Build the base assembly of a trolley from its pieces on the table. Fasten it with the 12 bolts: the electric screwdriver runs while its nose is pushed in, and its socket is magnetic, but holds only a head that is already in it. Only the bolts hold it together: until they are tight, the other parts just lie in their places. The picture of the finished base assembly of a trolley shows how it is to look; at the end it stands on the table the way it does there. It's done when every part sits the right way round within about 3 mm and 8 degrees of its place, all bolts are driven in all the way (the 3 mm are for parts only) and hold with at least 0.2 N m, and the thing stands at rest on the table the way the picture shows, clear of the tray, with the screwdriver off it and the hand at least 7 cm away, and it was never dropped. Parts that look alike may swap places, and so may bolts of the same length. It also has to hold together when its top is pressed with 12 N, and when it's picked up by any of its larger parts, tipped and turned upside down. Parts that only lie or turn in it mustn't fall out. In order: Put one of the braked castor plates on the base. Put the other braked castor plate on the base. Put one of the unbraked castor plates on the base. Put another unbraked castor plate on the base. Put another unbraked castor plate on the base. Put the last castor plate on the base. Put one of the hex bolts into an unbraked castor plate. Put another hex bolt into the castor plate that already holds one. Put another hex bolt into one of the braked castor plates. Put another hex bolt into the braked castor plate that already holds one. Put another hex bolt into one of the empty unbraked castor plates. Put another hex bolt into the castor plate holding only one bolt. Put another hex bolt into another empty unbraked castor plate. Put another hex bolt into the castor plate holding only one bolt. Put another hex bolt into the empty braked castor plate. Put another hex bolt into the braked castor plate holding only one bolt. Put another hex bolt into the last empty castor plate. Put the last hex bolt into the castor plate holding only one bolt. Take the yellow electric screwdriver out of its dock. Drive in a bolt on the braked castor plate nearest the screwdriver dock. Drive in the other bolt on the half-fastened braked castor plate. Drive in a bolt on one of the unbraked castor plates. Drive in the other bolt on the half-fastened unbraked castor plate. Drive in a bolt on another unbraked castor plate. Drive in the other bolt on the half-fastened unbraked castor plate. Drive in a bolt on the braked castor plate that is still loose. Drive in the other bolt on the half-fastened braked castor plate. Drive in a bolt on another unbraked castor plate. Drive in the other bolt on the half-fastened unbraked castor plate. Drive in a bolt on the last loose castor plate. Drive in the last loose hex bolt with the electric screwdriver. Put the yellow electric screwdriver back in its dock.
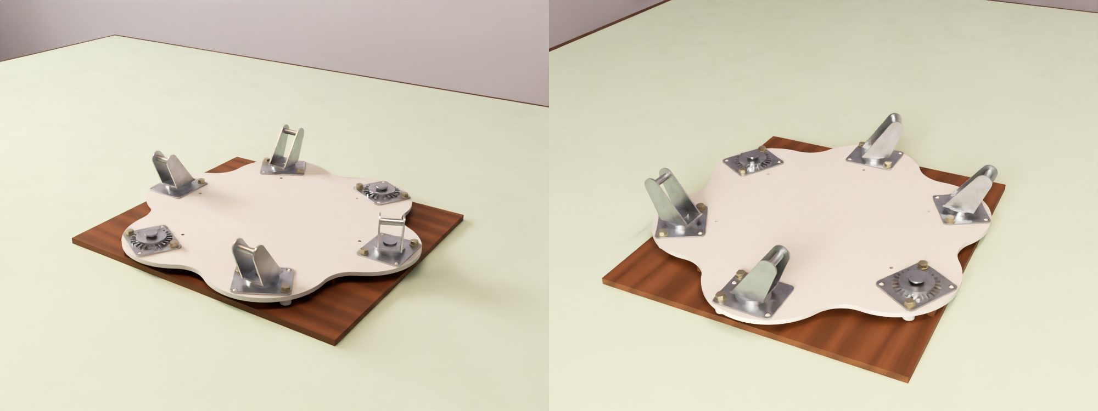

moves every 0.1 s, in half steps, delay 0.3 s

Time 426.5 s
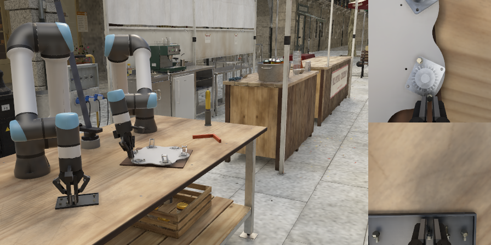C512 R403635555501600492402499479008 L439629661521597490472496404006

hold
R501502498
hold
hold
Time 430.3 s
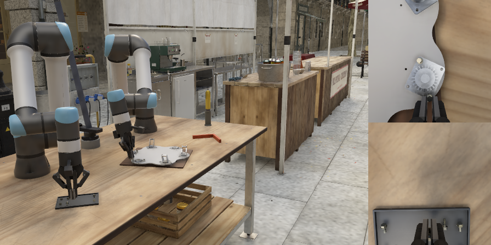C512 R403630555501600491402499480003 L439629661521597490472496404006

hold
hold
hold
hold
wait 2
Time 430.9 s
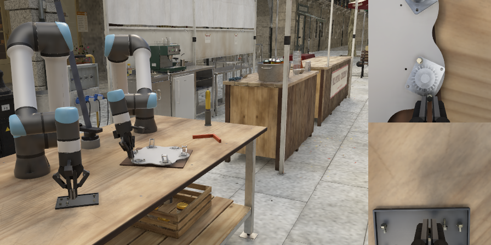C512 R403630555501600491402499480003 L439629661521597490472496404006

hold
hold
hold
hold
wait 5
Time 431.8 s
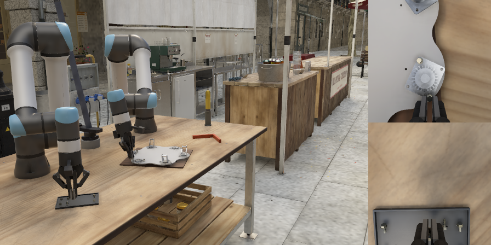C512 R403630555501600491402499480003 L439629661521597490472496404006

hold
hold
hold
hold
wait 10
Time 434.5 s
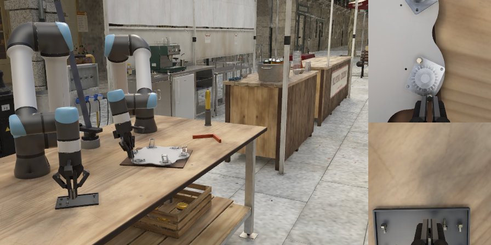C512 R403630555501600491402499480003 L439629661521597490472496404006

hold
L500504500
L499502502
hold
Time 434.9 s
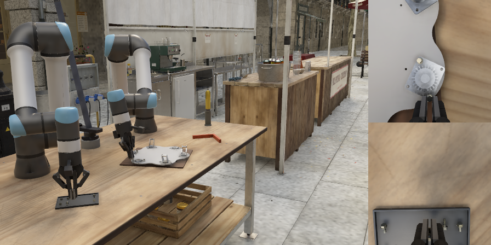C512 R403630555501600491402499480003 L439629661521597490472496404006

L499502504
hold
hold
L500502500
L500504497
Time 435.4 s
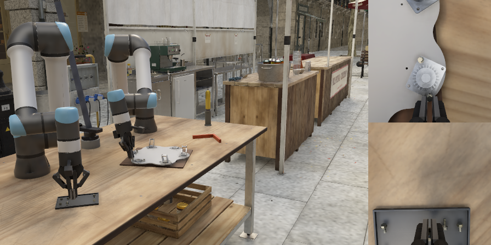C512 R403630555501600491402499480003 L439629662521597490472496404006

hold
hold
hold
hold
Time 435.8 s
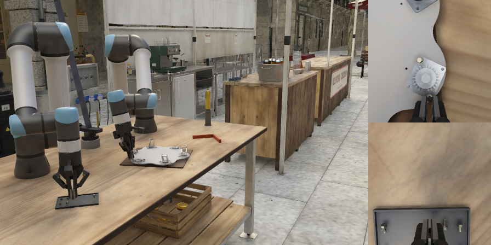C512 R403630555501600492402499480003 L439630662521597490472496404006

hold
hold
hold
hold
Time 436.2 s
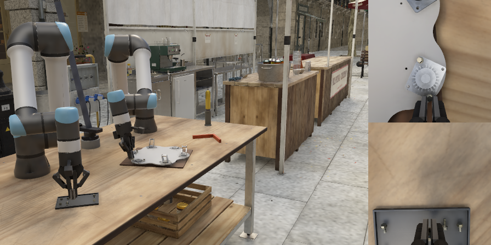C512 R403630555501600491402499480003 L439630662521597490473496404006

hold
hold
hold
hold
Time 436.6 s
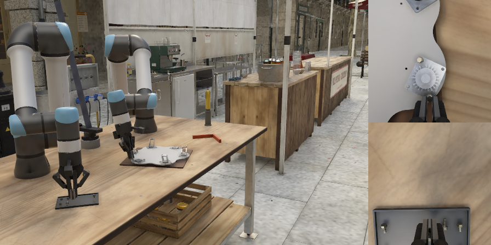C512 R403630555501600491402499480003 L439629662521597490473496404006

hold
hold
hold
R500498503501500498500
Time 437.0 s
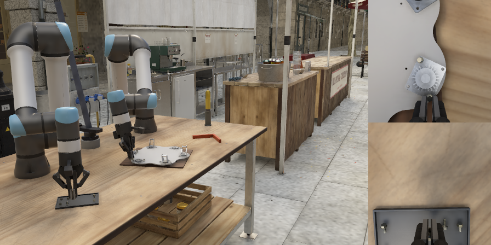C512 R403630555501600491402499480003 L439629662521597490473496404006

R502492510504502498500 L498502499
R508490525511506493500 L498504499
R518490544520512488500
R526488566533518486500 L500502500
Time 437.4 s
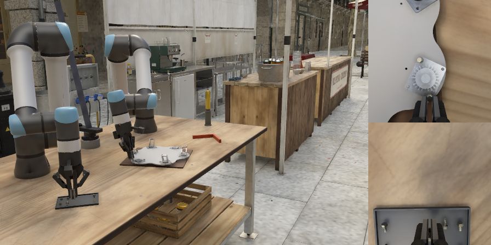C512 R403630555502600492402500480003 L439629662521597490473496404006

R532488584544522482500 L500502500
R536488595549526481500 L500502500
R540490599554526482500
R543490598555526484500 L500502500500500500514
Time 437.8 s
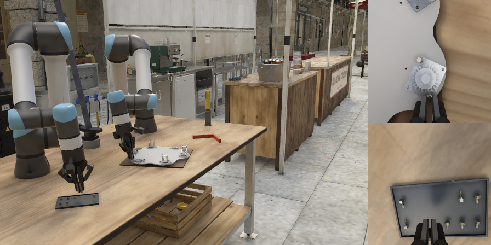C512 R408627566511599509401511491003 L439630662521597490472496404006

R543492598557524485500 L500500500500500500505
R542492597557522488500
R537492593560520490500
R536492595560518493500 L500498500
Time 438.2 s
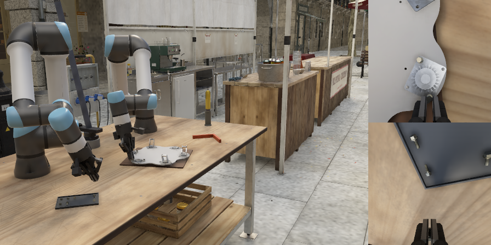C512 R417625588528587541404522518003 L439630662521597490472496404019

R539488597560516493500 L497492500
R538488592558514496500 L497480497500506500500
R533492582554512498500 L496470489502516501500
R526496563541508498500 L496464476503532503500
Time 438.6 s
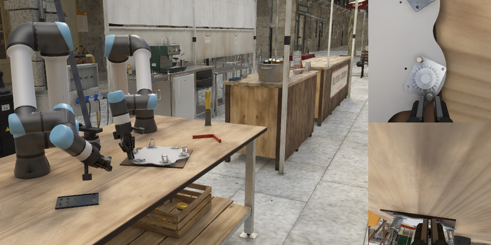C512 R425623608541561568410516540003 L439630662521597490472496404011

R517498542528506497500 L497458463503550503500
R509500523517504498500 L496456452504564501500
L495458444504574501500
L494462438502578501500
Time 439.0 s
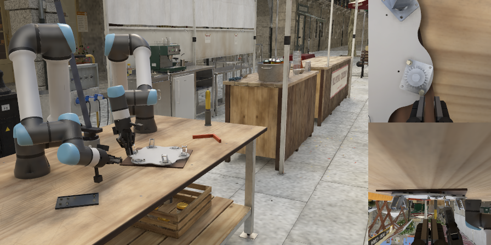C512 R432621624547535581413502550003 L438623658518598488456497410011

R500500500 L496462436500582500500
L496466436498578499500
L496470439497572497500
L497482451497560497500
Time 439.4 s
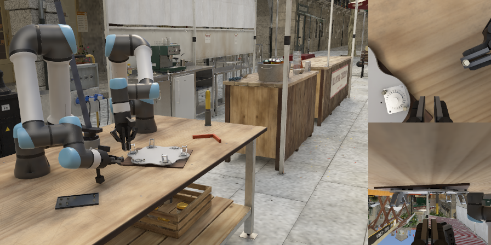C512 R433622626548530582414500551003 L437615647510598483419499442011

L497494463496542499500
L497506479497526500500
L498508490497512500500
L498506499
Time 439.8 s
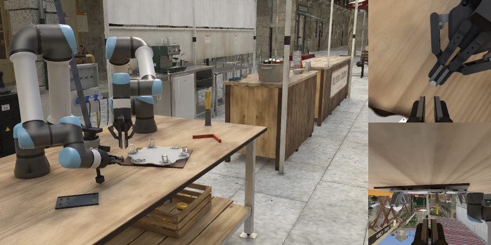C512 R433622626548530582414500551003 L436609633501598479400500496011

L499504502
L500502500500500500500
hold
L500500500
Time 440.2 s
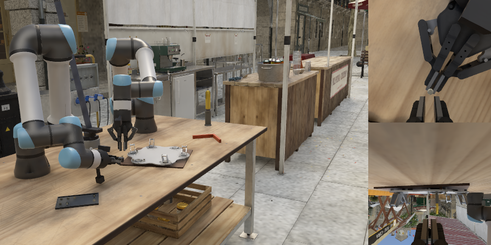C512 R433622626548530582414500551003 L435610632499597478400500504011

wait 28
L500502500
L498506499
L498514499
L498518499
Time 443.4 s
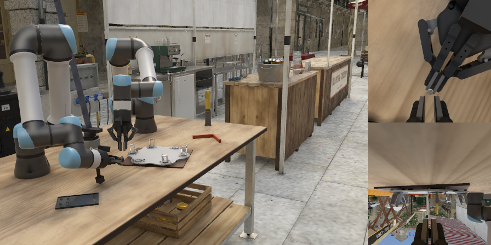C512 R433622626548530582414500551003 L435610631499597478400500504011

L500518497
L498514499
L500510500
L500508500
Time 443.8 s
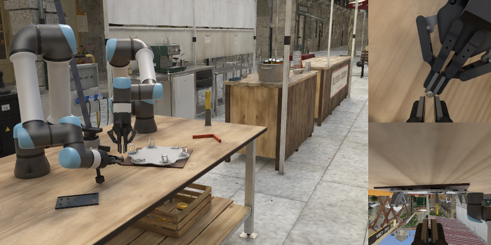C512 R433622626548530582414500551003 L435613631499598478400500504011

L500506500
hold
hold
hold
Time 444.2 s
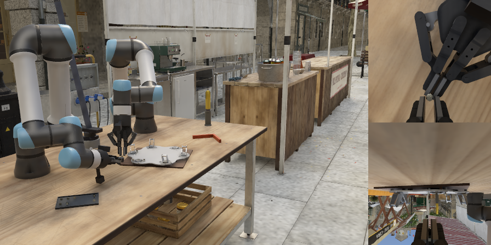C512 R433622626548530582414500551003 L435615631499598478400500504011

hold
hold
hold
L500500500500500500489
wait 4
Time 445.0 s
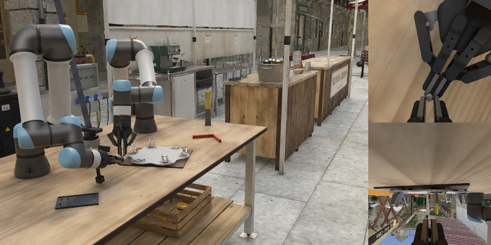C512 R433622626548530582414500551003 L435616631499597478400500504006

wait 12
R500500500502500501500
hold
hold
hold
hold
